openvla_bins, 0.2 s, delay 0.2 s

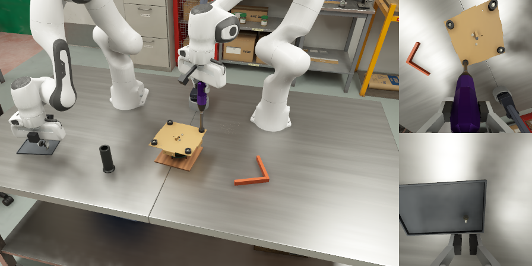R -637 43 1340, -1 79 61, 99 7 -8, 10. L 7 -168 1204, 0 80 61, -74 -41 53, 34. Camera 1653, 1 -80 -61

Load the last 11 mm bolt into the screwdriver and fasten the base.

128 128 128 128 128 128 65 128 120 122 128 128 128 0
